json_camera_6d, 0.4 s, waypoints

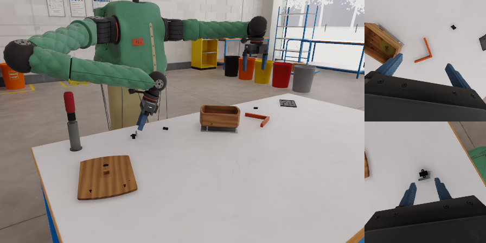R -187 17 1175, -38 90 23, -24 -34 91, 48. L 373 -278 1376, -1 94 34, 91 -13 39, 110. Camera 477, 1 -94 -34
{"right": {"position": [-0.187, 0.017, 1.175], "rotation": [-0.895, -0.290, -0.339, -0.237, -0.337, 0.911], "gripper": 0.048}, "left": {"position": [0.373, -0.278, 1.376], "rotation": [-0.409, -0.309, 0.859, 0.913, -0.132, 0.387], "gripper": 0.110}}

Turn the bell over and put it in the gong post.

{"right": {"position": [-0.202, 0.046, 1.180], "rotation": [-0.888, -0.277, -0.368, -0.269, -0.336, 0.903], "gripper": 0.048}, "left": {"position": [0.373, -0.278, 1.376], "rotation": [-0.408, -0.309, 0.859, 0.913, -0.132, 0.387], "gripper": 0.110}}
